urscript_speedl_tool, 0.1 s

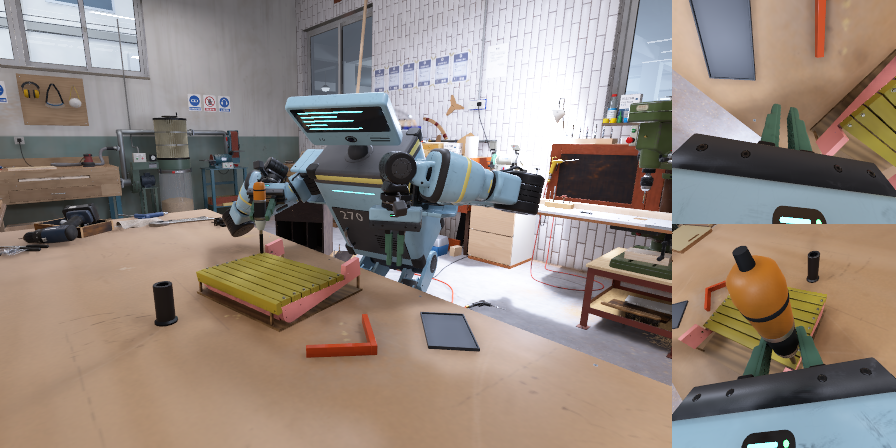R -220 216 1084, -9 55 -83, -99 0 11, 34. L 132 268 829, 0 100 -1, -96 0 29, 11. Base. Camera 1153, 0 22 98, 100 0 0

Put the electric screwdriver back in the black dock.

speedl(in_tool([0.054, 0.002, -0.035, 0.00, 0.00, 0.00]), a=5) # right
rq_move(255) # right
speedl(in_tool([0.000, 0.000, 0.000, 0.00, 0.00, 0.00]), a=5) # left
rq_move(228) # left
set_base([0.000, 0.000, 0.00])
